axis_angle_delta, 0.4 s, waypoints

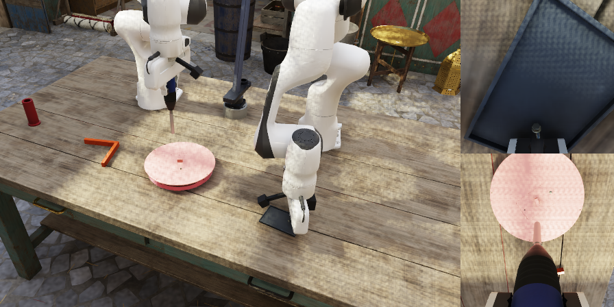R 429 -39 1069, 1 -1 -100, 100 0 1, 37. L 510 400 781, 0 1 -100, -91 -41 0, 9. Camera 1332 540 1603, -74 -31 -59, -40 92 2

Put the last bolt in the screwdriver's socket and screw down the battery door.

right position: 0.0 0.0 0.1; rotation: 0.87 0.12 0.47 0.1; gripper: 0.1
left position: 0.0 0.0 -0.5; rotation: -0.04 -0.52 0.85 0.1; gripper: 1.0
